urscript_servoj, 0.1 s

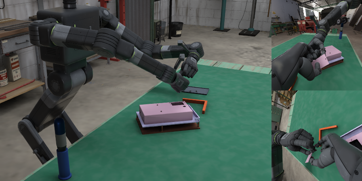R joints 92 -2 -130 57 -162 -32 10, 504 195 170, -53 83 -20, 74 33 -59, 27, tips 15 18 125, 15 76 125, 7 44 74, -10 40 66, -21 39 60. L joints 42 33 -19 66 105 -89 -39, 497 207 169, -34 -59 -73, -56 75 -34, 5, tips 17 -32 106, 18 -62 108, 6 -43 74, -10 -41 66, -21 -39 60. Torso joints 311. Base. Camera 1081 -1256 719, -46 81 -37, 87 49 -1
servoj([1.5982, -0.0279, -2.2745, 0.9965, -2.8196, -0.5503, 0.1800]) # right
rq_move(183) # right
set_thumb([0.015, 0.018, 0.125]) # right
set_index([0.015, 0.076, 0.125]) # right
set_middle([0.007, 0.044, 0.074]) # right
set_ring([-0.010, 0.040, 0.066]) # right
set_little([-0.021, 0.039, 0.060]) # right
servoj([0.7367, 0.5773, -0.3262, 1.1442, 1.8247, -1.5552, -0.6863]) # left
rq_move(242) # left
set_thumb([0.017, -0.032, 0.106]) # left
set_index([0.018, -0.062, 0.108]) # left
set_middle([0.006, -0.043, 0.074]) # left
set_ring([-0.010, -0.041, 0.066]) # left
set_little([-0.021, -0.039, 0.060]) # left
set_torso([0.311])
set_base([0.000, 0.000, 0.0000])

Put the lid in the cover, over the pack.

servoj([1.5975, -0.0307, -2.2741, 0.9970, -2.8187, -0.5468, 0.1797]) # right
set_thumb([0.016, 0.018, 0.124]) # right
rq_move(241) # left
set_thumb([0.018, -0.032, 0.106]) # left
set_index([0.018, -0.061, 0.108]) # left
